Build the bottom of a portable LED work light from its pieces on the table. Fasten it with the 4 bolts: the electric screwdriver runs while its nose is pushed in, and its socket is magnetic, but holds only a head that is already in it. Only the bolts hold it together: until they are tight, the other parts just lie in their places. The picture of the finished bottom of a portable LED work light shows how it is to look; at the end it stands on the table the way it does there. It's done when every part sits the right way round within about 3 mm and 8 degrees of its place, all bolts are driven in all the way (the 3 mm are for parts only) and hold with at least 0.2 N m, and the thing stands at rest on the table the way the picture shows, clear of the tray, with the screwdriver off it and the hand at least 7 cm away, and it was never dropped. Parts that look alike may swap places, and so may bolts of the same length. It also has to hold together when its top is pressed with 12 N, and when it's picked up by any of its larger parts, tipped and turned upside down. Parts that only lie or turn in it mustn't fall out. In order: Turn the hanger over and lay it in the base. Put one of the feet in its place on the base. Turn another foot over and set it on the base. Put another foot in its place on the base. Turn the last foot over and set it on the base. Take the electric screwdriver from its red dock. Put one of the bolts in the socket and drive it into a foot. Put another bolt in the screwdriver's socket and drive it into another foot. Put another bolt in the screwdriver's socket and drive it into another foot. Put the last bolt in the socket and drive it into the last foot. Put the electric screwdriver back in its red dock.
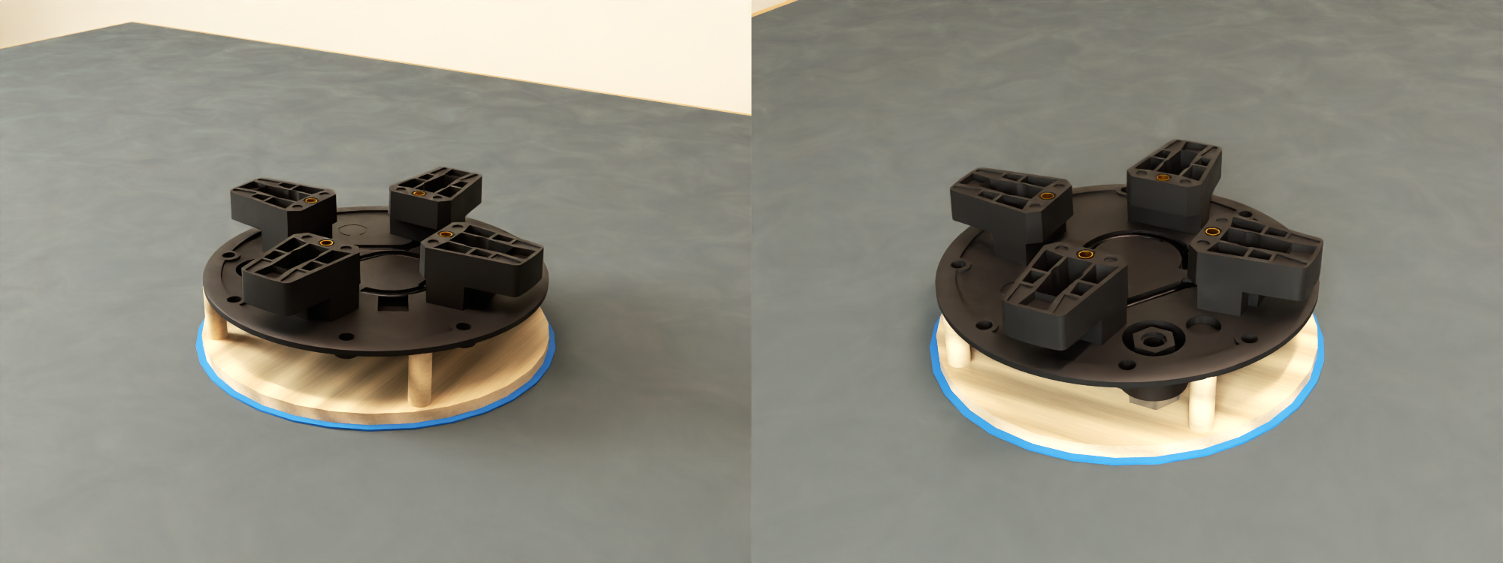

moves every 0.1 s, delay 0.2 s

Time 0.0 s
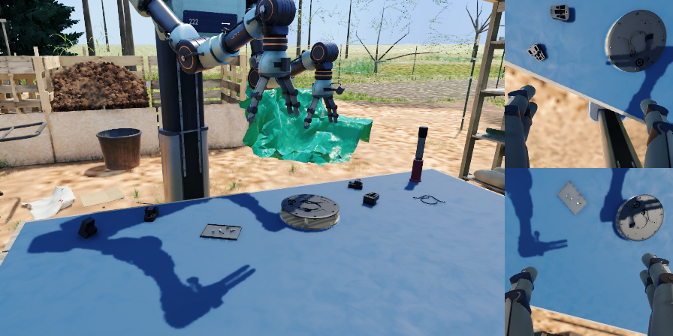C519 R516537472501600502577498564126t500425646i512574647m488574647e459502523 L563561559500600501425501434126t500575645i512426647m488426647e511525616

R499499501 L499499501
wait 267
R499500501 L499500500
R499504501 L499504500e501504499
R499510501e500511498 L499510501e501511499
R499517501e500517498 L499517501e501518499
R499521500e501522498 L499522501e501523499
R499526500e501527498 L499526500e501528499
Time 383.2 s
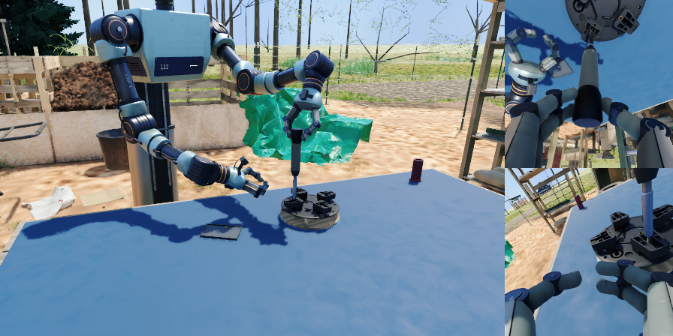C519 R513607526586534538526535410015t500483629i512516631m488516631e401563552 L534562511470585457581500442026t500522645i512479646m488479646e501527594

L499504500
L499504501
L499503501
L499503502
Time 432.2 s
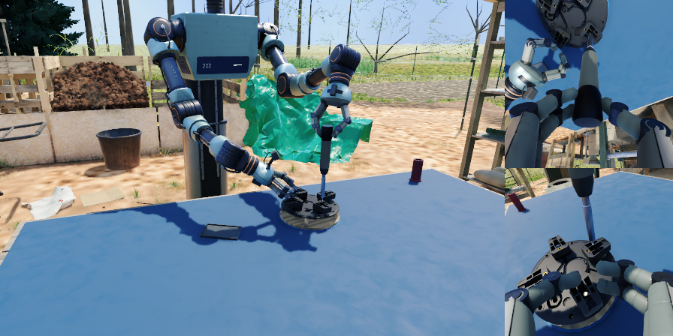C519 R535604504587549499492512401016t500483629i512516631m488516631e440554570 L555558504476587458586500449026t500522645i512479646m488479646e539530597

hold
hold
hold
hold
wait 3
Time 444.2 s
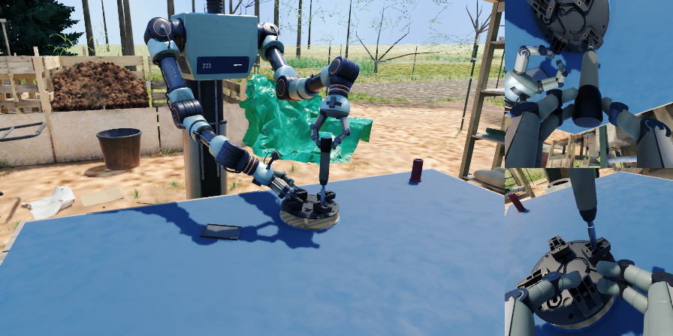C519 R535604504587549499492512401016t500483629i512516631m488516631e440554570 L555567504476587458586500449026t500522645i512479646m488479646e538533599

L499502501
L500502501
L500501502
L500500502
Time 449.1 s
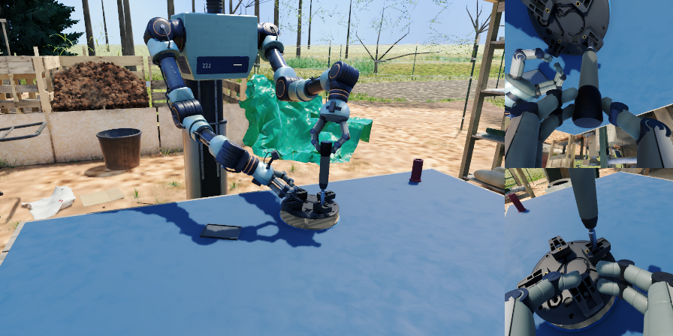C519 R535604504587549499492512401016t500483629i512516631m488516631e440554570 L555570504476587458586499449026t500522645i512479646m488479646e538534600

L499504502
hold
hold
hold
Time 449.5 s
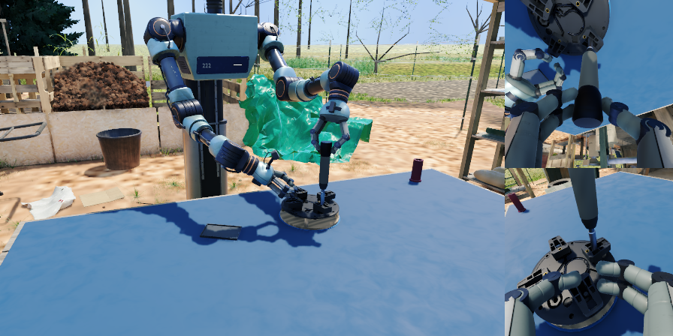C519 R535604504587549499492512401016t500483629i512516631m488516631e440554570 L555570504476587458586499449026t500522645i512479646m488479646e538534600

hold
hold
hold
hold
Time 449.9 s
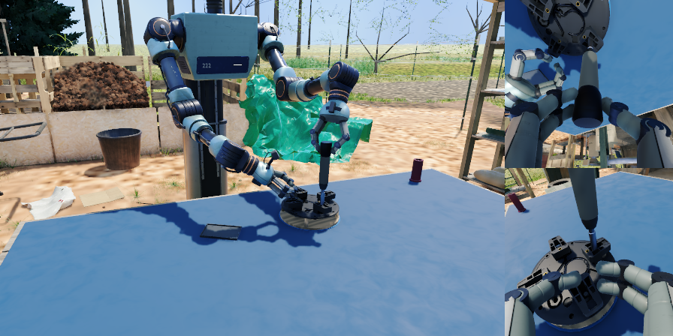C519 R535604504587549499492512401016t500483629i512516631m488516631e440554570 L555571504476587458586499449026t500522645i512479646m488479646e538534600

hold
L499504502
hold
hold
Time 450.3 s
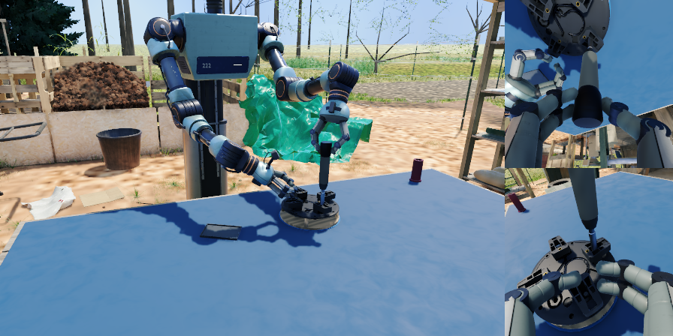C519 R535604504587549499492512401016t500483629i512516631m488516631e440554570 L555571504476587458586499449026t500522645i512479646m488479646e538534600

hold
hold
hold
hold
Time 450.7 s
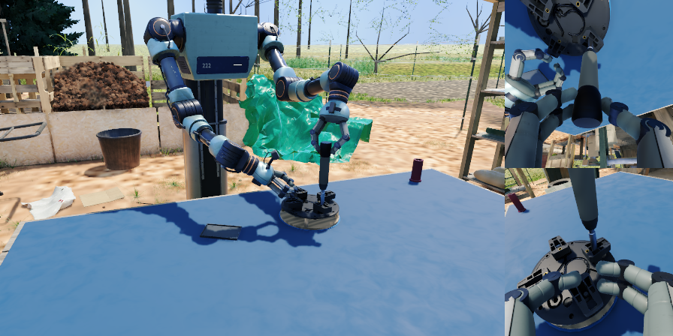C519 R535604504587549499492512401016t500483629i512516631m488516631e440554570 L555571504476587457586499450026t500522644i512478646m488479646e538534600

hold
L499502502
L499500502
L499499502
L499498502
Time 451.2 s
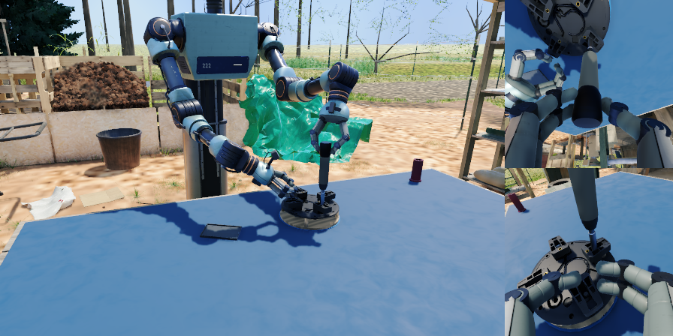C519 R535604504587549499492512401016t500483629i512516631m488516631e440554570 L555571504476587458586499449026t500522644i512479646m488479646e538534600

L499498502
hold
hold
hold
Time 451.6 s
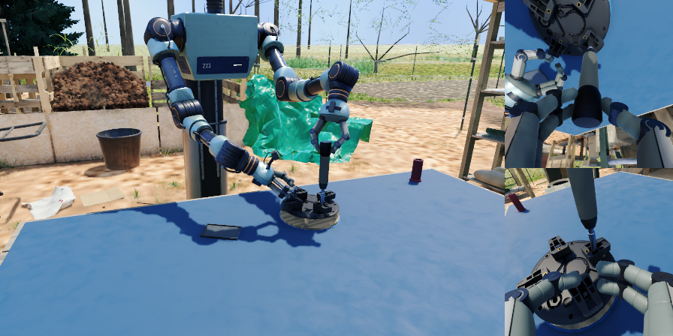C519 R535604504587549499492512401016t500483629i512516631m488516631e440554570 L555570505476587458586500449026t500522644i512479646m488479646e538534600

hold
L500498501
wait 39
Li500518494
hold
hold
hold
hold
hold
hold
hold
hold
hold
hold
hold
hold
hold
hold
hold
hold
R499498501 L499494501
R498498500 L499486501
R497498500 L500478502
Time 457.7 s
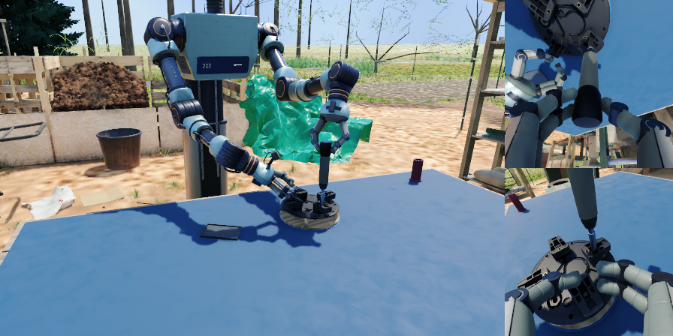C519 R535604504587549499492512401016t500483629i512516631m488516631e440554570 L555570505476588458586500449026t500522645i512479646m488479646e538534600

R497497500 L501476505500499500500
R497496500 L507480511500497500500
R497496500 L518487518500495500500
R497497500 L528494525500494501500
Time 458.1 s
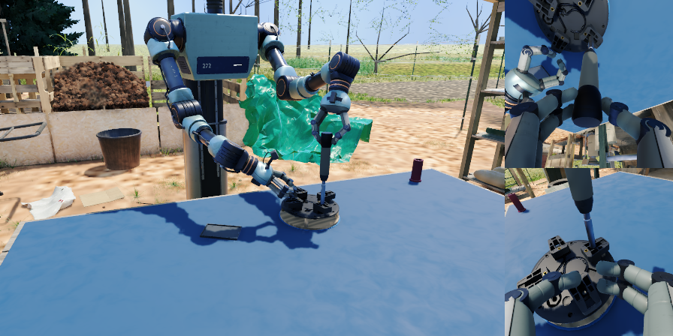C519 R535603503587549499492512401016t500483629i512516631m488516631e440554570 L556562505476587458587500450026t500522645i512479646m488479646e538533599

R497497499 L533495529500492501500
R496496499 L535495531500491500500
R495495499 L535493530500491500500
R495495499 L533493530501492500500
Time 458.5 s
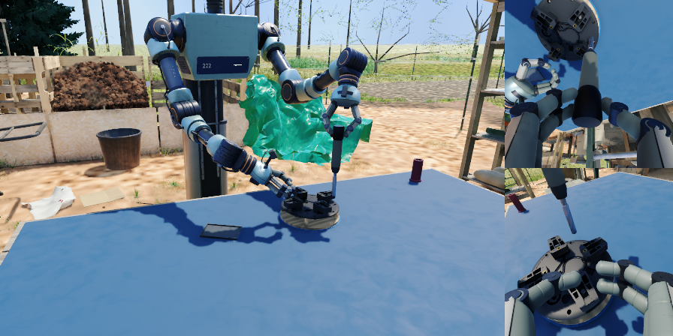C519 R533602502587549499492512401016t500483629i512516631m488516631e439554570 L568560516480587455592500460026t500522645i512479646m488479646e544537605

R494495498 L532493530501492500500
R494496498 L532495530500491500500
R493495499 L533495531500491500500
R493494499 L533495531500492500500
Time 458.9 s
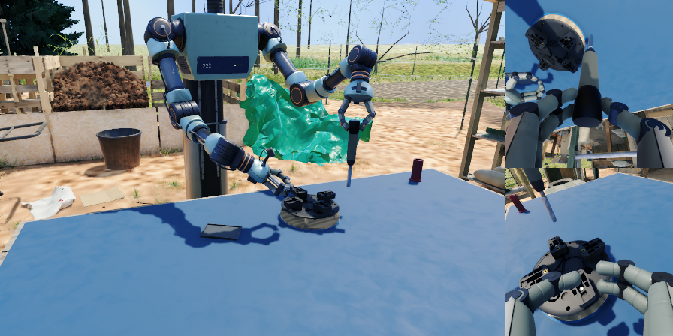C519 R531601501587549499492512401016t500483629i512516631m488516631e438554570 L583558528486588454596501472026t500522645i512479646m488479646e554540615

R493494498 L532495529500491500500
R493494497 L532496528501491500500
R492493496 L533496528501491500500
R492493497 L533496528500491500500
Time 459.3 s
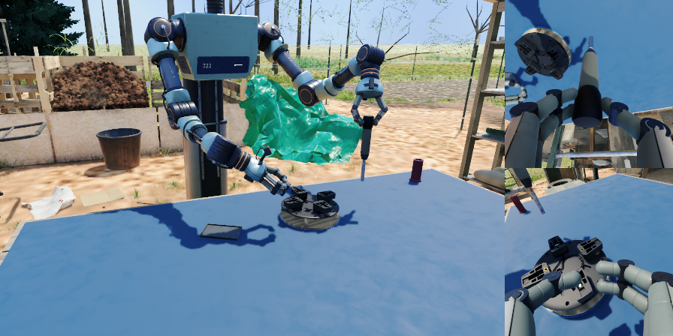C519 R529599500587550499492512401016t500483629i512516631m488516631e436555569 L598557541492587452599501485026t500522645i512479646m488479646e564540627

R491494497 L534495529500491500500
R491494498 L532494530500491500500
R492494498 L531493529500491499500
R493494497 L531494529500492499500
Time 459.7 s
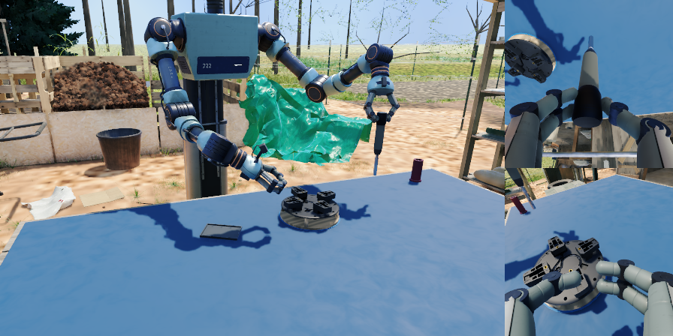C519 R526597498587550498492512401016t500483629i512516631m488516631e434555569 L613556553498588452600501499026t500522645i512479646m488479646e573537638

R493494496 L534495530500491500500
R493494497 L533495530500491500500
R493495498 L533495530501491500500
R493496498 L531494528500491500500
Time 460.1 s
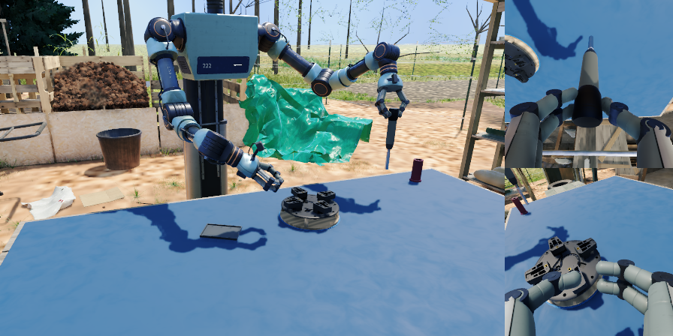C519 R523595497587550498492512401016t500483629i512516631m488516631e432555568 L628554565505588452599501512026t500522645i512479646m488479646e581532650

R493496497 L531493528500491500500
R494496498 L531494528500491499500
R494496498 L532494528500491499500
R495496498 L532495529500491500500
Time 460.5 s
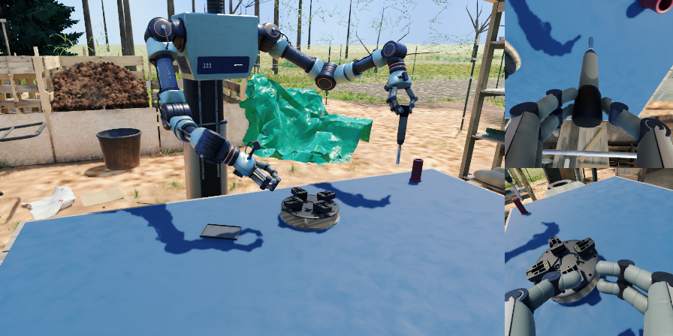C519 R521593496587550499492512401016t500483629i512516631m488516631e430555567 L643553577511588454597501525026t500522645i512479646m488479646e585526659

R496496498 L532493529500491500500
R496496499 L531493529500491500500
R495497500 L532493531500491499500
R495498500 L531493530500491499500
